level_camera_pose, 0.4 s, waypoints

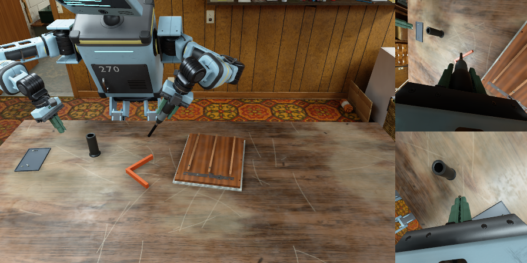R -555 693 1034, 33 94 -3, -36 9 -93, 2. L -127 591 990, -53 85 6, 85 52 5, 36. Base. Camera 1587, 0 56 83, 100 0 0
R361673509533594497464509407002 L468648498447585506585552505036 B500500500

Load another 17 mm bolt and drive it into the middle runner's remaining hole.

R386673510547588495476508403000 L450644507432573508573569495000
